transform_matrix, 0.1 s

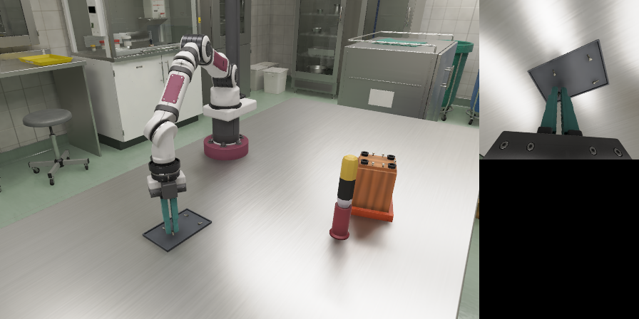R 215 -487 29, 5 -4 -100, 53 85 0, 6. Camera 745 -935 530, -53 73 -43, 81 59 0
matrix: -0.845 0.532 0.054 0.215 0.531 0.846 -0.038 -0.487 -0.066 -0.003 -0.998 0.029; gripper: 0.006

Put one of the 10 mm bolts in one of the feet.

matrix: -0.805 0.593 0.012 0.228 0.593 0.805 -0.007 -0.472 -0.014 0.002 -1.000 0.039; gripper: 0.000
